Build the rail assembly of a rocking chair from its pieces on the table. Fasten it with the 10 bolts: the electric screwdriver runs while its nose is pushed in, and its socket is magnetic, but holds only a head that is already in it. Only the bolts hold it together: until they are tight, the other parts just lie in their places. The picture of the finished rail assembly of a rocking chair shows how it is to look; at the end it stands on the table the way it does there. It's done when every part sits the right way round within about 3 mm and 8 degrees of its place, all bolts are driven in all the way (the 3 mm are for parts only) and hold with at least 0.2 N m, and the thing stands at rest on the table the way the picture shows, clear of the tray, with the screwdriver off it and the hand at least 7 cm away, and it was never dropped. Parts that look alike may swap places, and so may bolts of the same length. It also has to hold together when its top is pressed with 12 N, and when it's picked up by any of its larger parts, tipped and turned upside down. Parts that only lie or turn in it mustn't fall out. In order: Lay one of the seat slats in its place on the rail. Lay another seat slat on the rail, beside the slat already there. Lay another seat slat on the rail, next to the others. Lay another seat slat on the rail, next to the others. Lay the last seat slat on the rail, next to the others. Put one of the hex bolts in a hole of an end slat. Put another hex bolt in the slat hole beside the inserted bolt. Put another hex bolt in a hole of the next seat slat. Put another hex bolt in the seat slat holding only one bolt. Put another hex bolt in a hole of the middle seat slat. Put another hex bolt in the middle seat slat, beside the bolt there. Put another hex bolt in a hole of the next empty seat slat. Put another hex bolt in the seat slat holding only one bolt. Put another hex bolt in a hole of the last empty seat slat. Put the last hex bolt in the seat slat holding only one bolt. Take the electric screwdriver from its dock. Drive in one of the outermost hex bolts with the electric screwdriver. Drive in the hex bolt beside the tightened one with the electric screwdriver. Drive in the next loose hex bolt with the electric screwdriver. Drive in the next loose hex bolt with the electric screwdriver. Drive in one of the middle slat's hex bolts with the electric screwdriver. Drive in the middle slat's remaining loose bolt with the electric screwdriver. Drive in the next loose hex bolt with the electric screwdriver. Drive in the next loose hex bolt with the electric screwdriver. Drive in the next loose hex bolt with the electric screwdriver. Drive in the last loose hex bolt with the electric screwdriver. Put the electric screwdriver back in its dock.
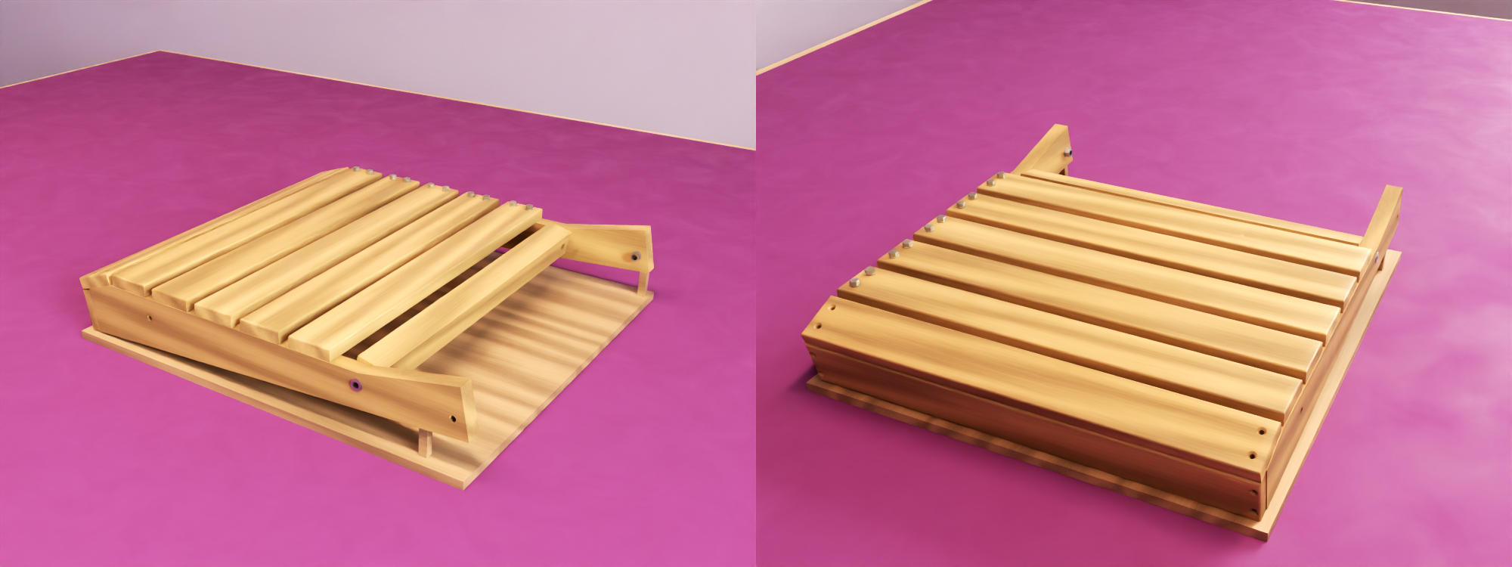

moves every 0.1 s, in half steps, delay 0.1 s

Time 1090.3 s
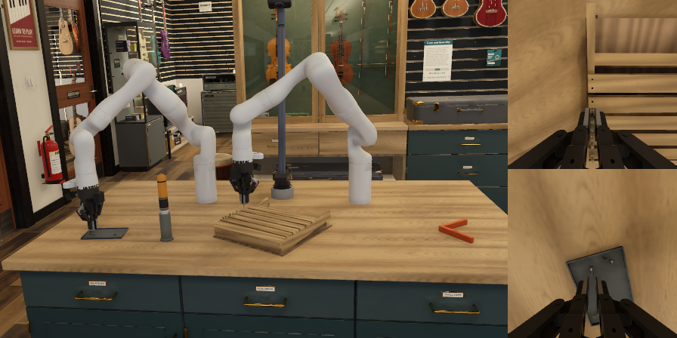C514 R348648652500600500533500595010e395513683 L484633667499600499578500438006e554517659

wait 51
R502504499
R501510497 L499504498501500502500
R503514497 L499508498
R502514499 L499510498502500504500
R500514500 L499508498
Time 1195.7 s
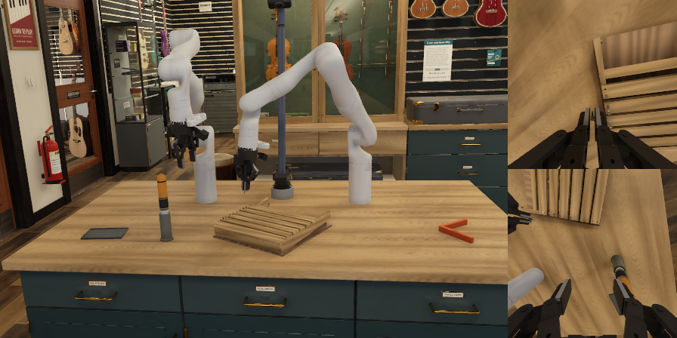C514 R435590641497598519449515415061e436489702 L487625678492600500570505428006e562509663

R460502470511508539500 L533532496499476487500
R458510470511508539500 L521530497500486491500
R456516471510508537500 L508524499500494496500
R454524475508508533500 L502522499
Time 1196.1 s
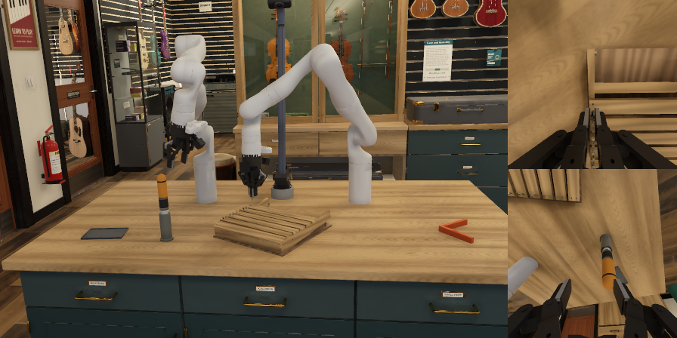C514 R428589635476594525442507419061e441494692 L492631677499600499578500437006e559509664

R461526482506506528500 L500514500
R475520489505504520500
R487512495
hold
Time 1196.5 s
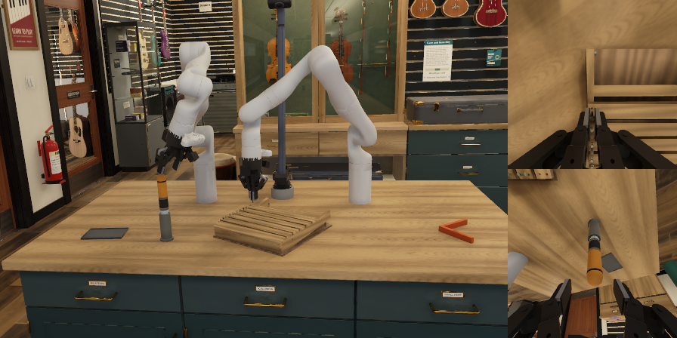C514 R421593632462587531438500422061e446500683 L492633677499600499578500438006e558511663

hold
R500500500
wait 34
L500502500
L500504500
L501508502501498502500
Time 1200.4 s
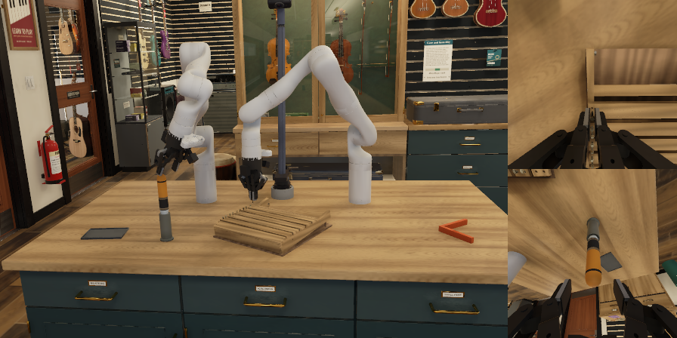C514 R420594632461587531438500422061e446501682 L492633677499600499578500437006e558511663

L501508502
L500508500
L500506500
L500506500
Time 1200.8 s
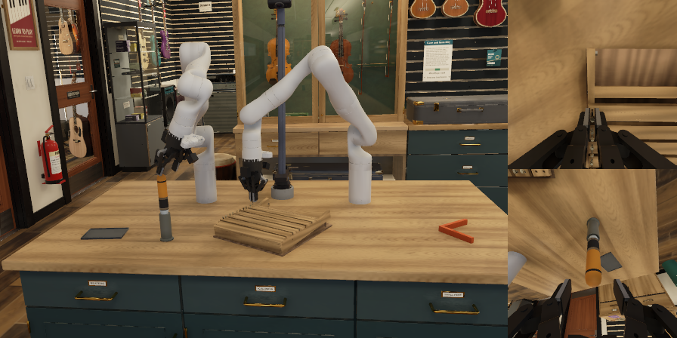C514 R420594632461587531438500422061e446501682 L492635677499600499579501438006e558511663

L500504500
hold
L499502503
hold
